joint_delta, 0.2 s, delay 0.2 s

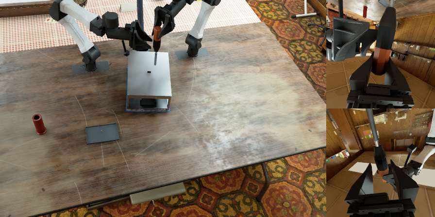R joints 41 -44 142 -11 63 -1, 246 -33 1043, 37 93 4, -93 37 -3, 51. L joints 58 -22 99 31 92 -1, 261 -7 1102, 54 -78 -32, 83 56 3, 34. Camera 1401 -410 2071, -58 25 -78, 29 95 9

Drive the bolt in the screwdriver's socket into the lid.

R461438518540462500500 L500500500500500500490
